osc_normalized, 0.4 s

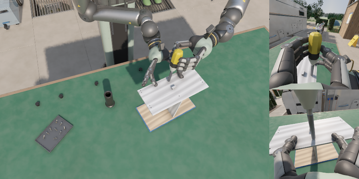R 509 52 965, 95 1 -30, 1 -100 -1, 100, tips 0 -59 145, 23 103 129, 0 58 147, -23 102 129. L 516 60 1104, 26 -97 0, -97 -26 1, 27, tips 0 23 144, 23 -21 147, 0 -21 146, -23 -21 146. Base. Camera 863 -233 1634, -46 18 -87, 33 94 2

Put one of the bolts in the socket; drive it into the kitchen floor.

[0.000, 0.000, 0.000, 0.000, 0.000, 0.000, -0.32, 0.000, 0.024, 0.004, 0.000, -0.027, 0.023, 0.000, -0.036, 0.000, 0.000, -0.018, 0.016, 0.000, 0.000, 0.000, 0.000, 0.000, 0.000, 0.81, 0.000, 0.000, 0.000, 0.000, 0.000, 0.000, 0.000, 0.000, 0.000, 0.000, 0.000, 0.000, 0.000, 0.000, 0.000]
